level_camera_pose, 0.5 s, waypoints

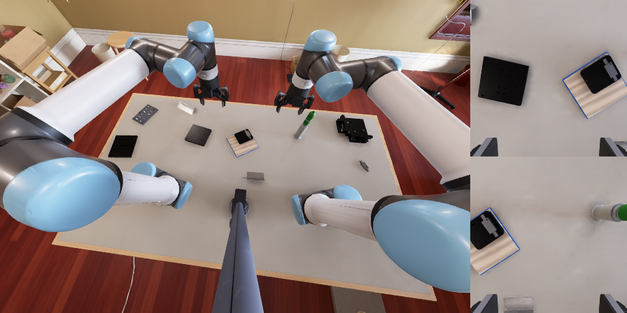R 238 542 474, 0 100 0, 99 0 -12, 85. L -99 541 517, 0 100 0, 99 0 -12, 85. Camera 842, 0 91 42, 100 0 0
R559635368500600500599500488085 L475635379500600500599500488085

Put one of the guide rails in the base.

R563636370500600500599500484045
